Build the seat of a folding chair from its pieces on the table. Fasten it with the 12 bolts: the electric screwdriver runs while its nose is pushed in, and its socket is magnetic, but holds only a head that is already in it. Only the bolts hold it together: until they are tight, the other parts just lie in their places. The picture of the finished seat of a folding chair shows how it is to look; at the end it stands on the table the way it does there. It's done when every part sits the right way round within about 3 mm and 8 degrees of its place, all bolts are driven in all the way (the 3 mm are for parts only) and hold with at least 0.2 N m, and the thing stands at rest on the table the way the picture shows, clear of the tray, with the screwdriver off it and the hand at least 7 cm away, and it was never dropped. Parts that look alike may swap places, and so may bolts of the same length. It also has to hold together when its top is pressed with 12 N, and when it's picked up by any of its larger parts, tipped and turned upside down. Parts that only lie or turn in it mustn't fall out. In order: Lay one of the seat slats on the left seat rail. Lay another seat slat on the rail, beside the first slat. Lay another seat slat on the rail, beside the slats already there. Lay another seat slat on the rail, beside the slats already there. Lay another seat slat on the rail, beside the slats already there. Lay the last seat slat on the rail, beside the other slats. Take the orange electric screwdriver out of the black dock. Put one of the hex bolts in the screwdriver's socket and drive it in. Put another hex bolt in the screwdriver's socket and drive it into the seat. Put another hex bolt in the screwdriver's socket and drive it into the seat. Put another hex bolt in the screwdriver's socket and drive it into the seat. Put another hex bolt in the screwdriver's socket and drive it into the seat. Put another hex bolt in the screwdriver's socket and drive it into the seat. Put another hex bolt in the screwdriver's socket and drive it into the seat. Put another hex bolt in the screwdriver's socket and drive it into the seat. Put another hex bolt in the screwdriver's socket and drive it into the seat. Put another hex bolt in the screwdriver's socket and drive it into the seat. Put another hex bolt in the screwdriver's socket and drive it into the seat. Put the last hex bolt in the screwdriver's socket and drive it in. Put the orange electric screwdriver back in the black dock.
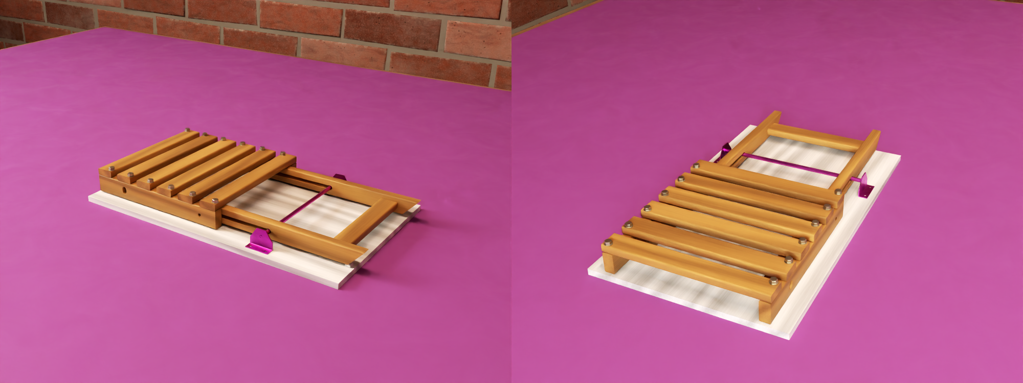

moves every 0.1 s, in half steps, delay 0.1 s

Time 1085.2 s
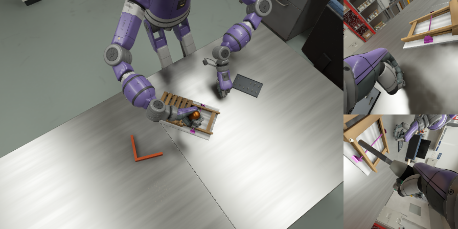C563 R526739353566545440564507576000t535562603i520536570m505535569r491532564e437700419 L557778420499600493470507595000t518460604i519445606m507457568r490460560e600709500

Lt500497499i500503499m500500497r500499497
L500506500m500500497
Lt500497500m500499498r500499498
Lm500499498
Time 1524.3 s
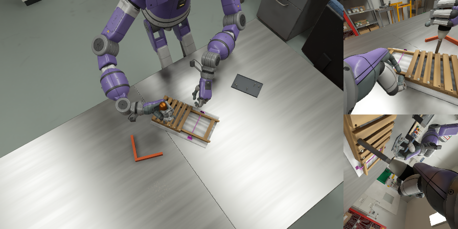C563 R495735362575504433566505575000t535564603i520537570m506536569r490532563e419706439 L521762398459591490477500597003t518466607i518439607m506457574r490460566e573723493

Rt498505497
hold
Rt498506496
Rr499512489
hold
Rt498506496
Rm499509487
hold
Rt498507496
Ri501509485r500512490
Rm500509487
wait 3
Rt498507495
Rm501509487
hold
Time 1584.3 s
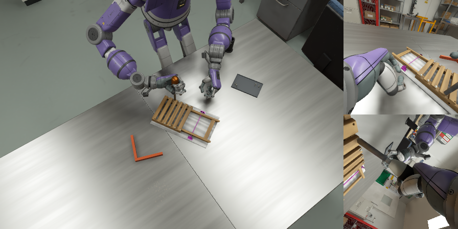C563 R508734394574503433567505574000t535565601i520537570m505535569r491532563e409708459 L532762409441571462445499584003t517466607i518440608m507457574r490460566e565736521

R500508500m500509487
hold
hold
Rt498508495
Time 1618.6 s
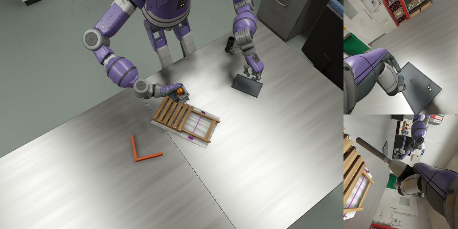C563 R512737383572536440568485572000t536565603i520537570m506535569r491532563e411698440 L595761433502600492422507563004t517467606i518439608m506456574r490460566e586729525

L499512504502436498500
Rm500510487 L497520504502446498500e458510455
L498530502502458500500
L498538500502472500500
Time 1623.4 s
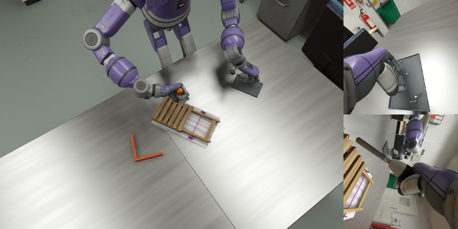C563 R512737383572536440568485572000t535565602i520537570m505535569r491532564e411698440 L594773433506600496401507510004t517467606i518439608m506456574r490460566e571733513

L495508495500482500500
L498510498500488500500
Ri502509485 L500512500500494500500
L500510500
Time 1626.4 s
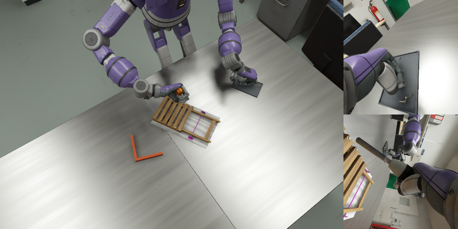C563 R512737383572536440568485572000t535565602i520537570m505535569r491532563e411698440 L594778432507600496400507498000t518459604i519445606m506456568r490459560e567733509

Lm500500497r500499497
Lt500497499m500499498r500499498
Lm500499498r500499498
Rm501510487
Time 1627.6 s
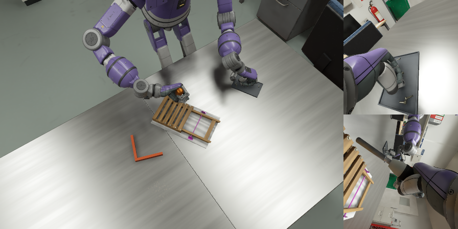C563 R512737383572536440568485572000t536566602i520537570m506535569r491532563e411698440 L594777432507600496400506498000t518459604i519446606m506456566r490458559e554735509

L503506505e513500505
L501502504
Rm499510487 L499494504e518500503
L498484502
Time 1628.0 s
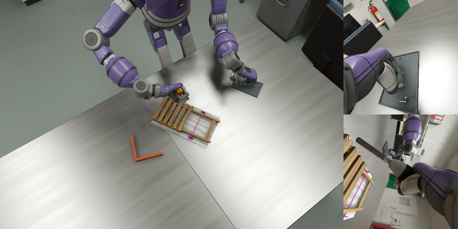C563 R512737383572536440568485572000t536566602i520537570m506535569r491532563e411698440 L594777433507600496400507498000t518459605i519446607m506456567r490458559e556735509

L500474500i500503498
L500478500t501497499i501504499
L500488500t501496498i501504498m500499499r500500499
Li501505498m500499498
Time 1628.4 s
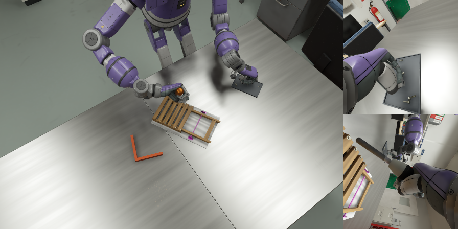C563 R512737383572536440568485572000t536566602i520537570m505535569r491532563e411698440 L594773433507600496400507498000t518459605i519446607m506456567r490458559e557735509

Rt498505497m500510487 Lt501494497i501505497m500499498r500499498
Lm500500498r500499498
Lm500500498
hold
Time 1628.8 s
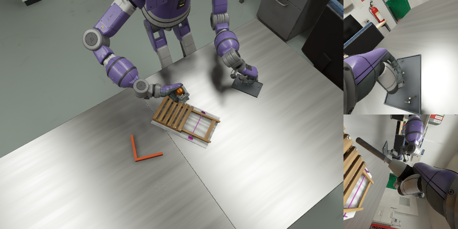C563 R512737383572536440568485572000t536565602i520537570m505535569r491532563e411698440 L594773432507600497400507498000t518459606i519446607m506455564r490457557e557735509

Lr500500499
hold
Ri501509485r499512491
hold
hold
hold
hold
Rr499512490
hold
Rt498505497
Rm501510487
hold
hold
hold
hold
Rm500510487
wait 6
Ri502509485
Rm499510487
R500492500 L500490502
R500482500 L500478502
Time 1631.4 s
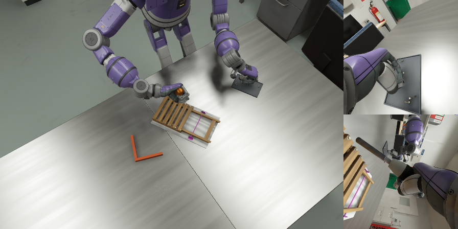C563 R512737383572536440568485572000t536565602i520537570m505535569r491532564e411697440 L594772433507600496400507498000t518459606i520446607m506455563r490457556e557735509

R500476502 L500464500500504502500i500505498
R499476504 L499450496500508502500
R500480502 L497442493497516504500
R500486500 L493440493495526507500t501494496
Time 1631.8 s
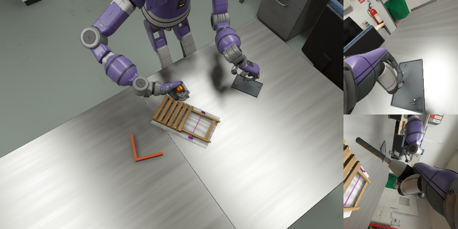C563 R512733383572536440568485572000t536565602i520537570m505535569r491532564e409694439 L593763432506600495400506504000t518459606i519447608m506455563r490457556e558734509

R500492500m500510487 L488444490491540513500e528502522
R500496500t498506497 L484450487489552516500e547500531
R502496500500500498500 L479452482484560517500e575492535
R506492499501502496500 L476454477482562519500e585484533
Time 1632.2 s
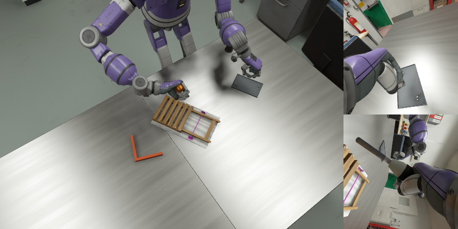C563 R512731383572535440568485572000t536565602i520537570m505535569r491532564e409694439 L589752429493599488407498537000t518459606i519447608m506455563r490457556e568734514

R514486501501504492500 L469454472482564521500
R522476500501506486500 L463452469479564523500
R526468501499508482500 L452452462475560526500
R530462502500510478500 L441454458470554527500
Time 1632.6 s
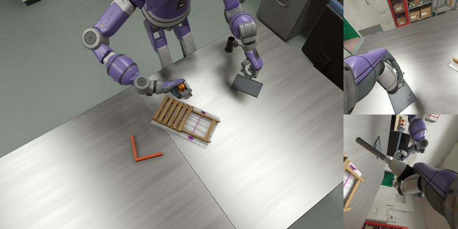C563 R516727383572528437569478569000t536565602i520537570m505535569r491532564e411699441 L581742422472594482432494573000t518459606i519447608m506455563r490457556e578731516

R534460502501510474500 L431468454464544530500
R538462503501510474500m501510487r499512489 L423484453461534533500e482510509
R542462502499510471500 L418508458458520539500e476516528
R546462503499510471500 L419528466459504543500e469520545
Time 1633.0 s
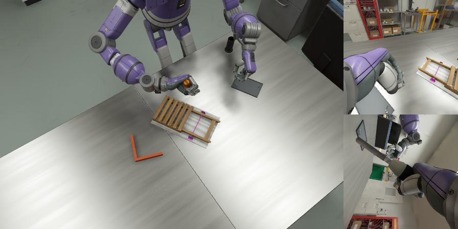C563 R524718383572514432568466565000t536565602i520537570m506535569r491532563e417709445 L565738413446579470454503589000t518459606i519447608m506455563r490457556e575733518

R548466503499512471500t498507496 L427548478460490547500e459522557
R546466505499512471500 L437554488464480548500e456520559
R544476506501510474500 L452558497472478541500
R539488507500508478500t498507495m500510487 L467552504480480533500e460512539
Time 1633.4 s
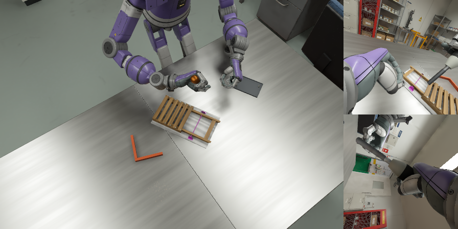C563 R534711383567498426564451559000t536565603i520537570m506535569r491532563e429722451 L550747409430547446442508581000t518459606i519447608m506455563r490457556e567737528

R533504508501506486500 L483534503488486522500i501504498
R529514510502504490500 L491520504495492513500
R522518510 L498506502
R517520509r498512490 L500504500500498502500
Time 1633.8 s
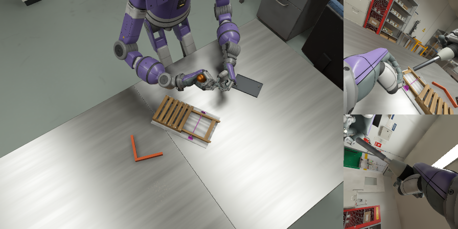C563 R540714385565494424562447558000t536565602i520537570m506535569r491532563e437729455 L549751409429539441438505578000t518459606i519447608m506455563r490457556e564737531

R509516506m499510487 L500502500
R504512503
Rt498506496r499512490
hold
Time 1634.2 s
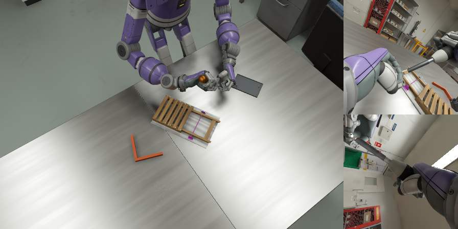C563 R541716386565494424562447558000t536565602i520537570m505535569r491532563e439730456 L549751409430538440437505578000t518459606i519447608m506455563r490457556e563737532

L500498500
hold
hold
hold
Rm500510487
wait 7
Rm501510487
hold
hold
hold
hold
hold
Rt499505497m500510487
R500500502502502500500
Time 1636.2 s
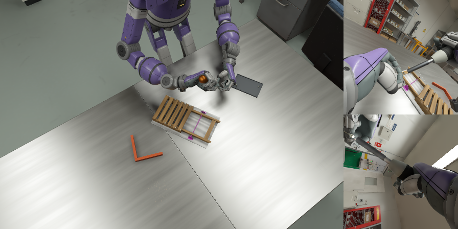C563 R541716386565494424562447558000t536565602i520537570m506535569r491532563e439730456 L549751409430538440437505578000t518459606i519447608m506455563r490457556e563737532

R498500502504506503500
R496502501505512505500
R496502501507518507500
R496504501509520508500m499510487
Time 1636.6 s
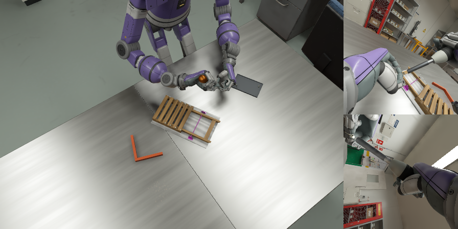C563 R540717386558499418569448550000t536565602i520537570m506535569r491532563e438730459 L549751409430538440437505578000t518459606i519447608m506455563r490457556e563737532

R496504501509518508500
R498502500505512505500i501509485r499512491
R500502500504506503500
R502502500t498506497
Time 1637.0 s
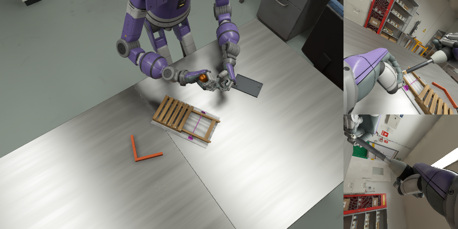C563 R539717385551503414574448543000t536565602i520537570m505535569r491532564e438731462 L549751409430538440437505578000t518459606i519447608m506455563r490457556e563737531

hold
hold
R500500500
hold
Rt498506496m500510487
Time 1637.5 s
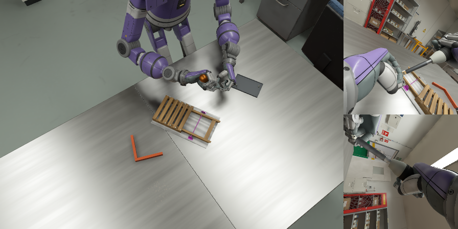C563 R539718385551503414574448543000t536565602i520537570m505535569r491532564e438731462 L549751409430538440437505578000t518459606i519447608m506455563r490457556e563737532

Lt502493495
hold
Rr499512490
Lt501494496
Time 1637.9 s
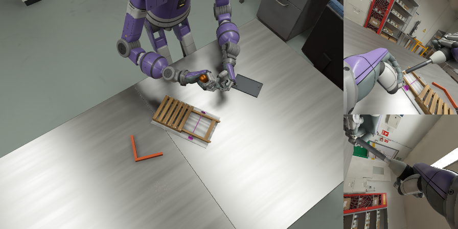C563 R539718385551503414574448543000t536565602i520537570m505535569r491532564e438731462 L549751409430538440437505578000t519459606i519447607m506455563r490457556e563737532

hold
Rm501510487
Li500503498
hold
Lt501493496
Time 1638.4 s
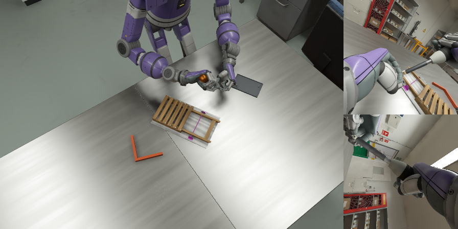C563 R539718385551503414574448543000t536565602i520537570m506535569r491532564e438731462 L549751409430538440437505578000t518459606i519447607m506455563r490457556e563737532

hold
Ri502509485
hold
Rm500509487
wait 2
R500502500504502503500
R502504498m499510487
R502504500504500501500
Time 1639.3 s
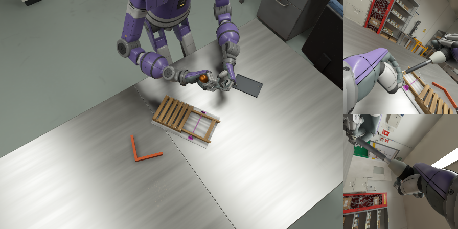C563 R539718385551504414575448542000t536565602i520537570m506535569r491532564e438731462 L549751409430538440437505578000t518458606i519446607m506455563r490457556e563737532

R500506500506504501500
R496506499509514506500
R496506499511518508500
R498504500
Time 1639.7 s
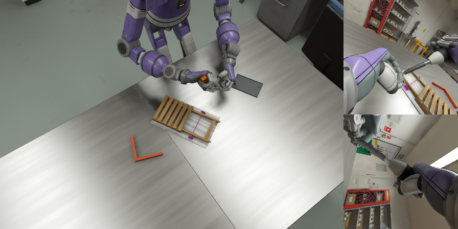C563 R539720385544510411579449533000t536565602i520537570m505535569r491532564e439731463 L549751409430538440437505578000t518458606i519446607m506455563r490457556e563737532

R502502500500496498500
R506498503491482492500
R509494508485474491500m500509487
R511492508485474491500
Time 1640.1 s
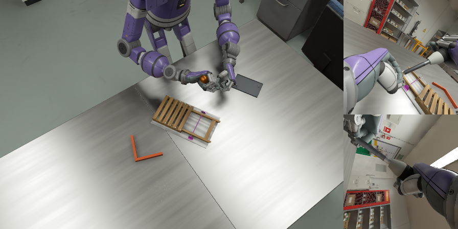C563 R540719386554502416572448546000t536565602i520537570m505535569r491532563e439731462 L549751409430539440437505578000t518458606i519446607m506455563r490457556e563737532

R507494503491482494500
R502498498502498500500
R499504496509514506500 Li501504499
R493508495515526509500
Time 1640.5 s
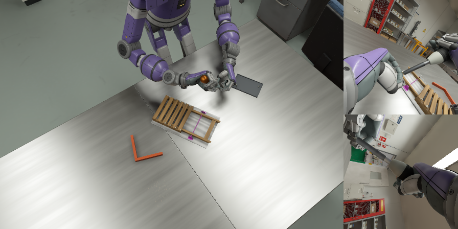C563 R541719386555502417572448546000t536565602i520537570m505535569r491532564e439731461 L549751409430538440437505578000t518458606i519446607m506455563r490457556e563737532

R489508496517528509500m501510487
R490504498513520507500t498506496r499512489 Lt501494495
R496502501506508503500
R504498503496492497500
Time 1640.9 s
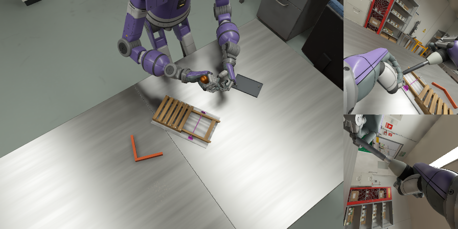C563 R539721385543510411579448533000t536565602i520537570m506535569r491532563e439732464 L549750409430538440437505578000t518459606i519446608m506455563r490457556e563737531

R507496505491482494500
R506496503493486495500r499512490
hold
Rm500510487
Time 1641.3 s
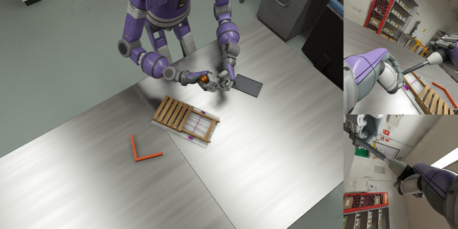C563 R540720386551505414575448541000t536565602i520537570m506535569r491532563e439732463 L549751409430538440437505578000t518459606i519446608m506455563r490457556e563737532

hold
hold
hold
hold
hold
Rm499510487
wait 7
Rm500510487
hold
hold
hold
hold
hold
Rm501510487 Lt502493495
hold
hold
hold
Lt501493495
